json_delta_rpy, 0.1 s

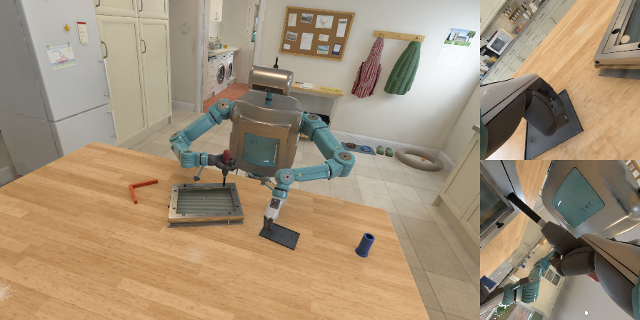R 471 -53 936, 25 97 -1, -97 25 5, 0, tips 36 63 103, 20 35 70, 5 35 70. L 625 138 773, 0 0 -100, -100 8 0, 0, tips 18 -39 106, 19 -52 108, 7 -44 70. Base. Camera 1406 153 1501, -86 -18 -48, -26 96 10

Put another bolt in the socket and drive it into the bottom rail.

{}
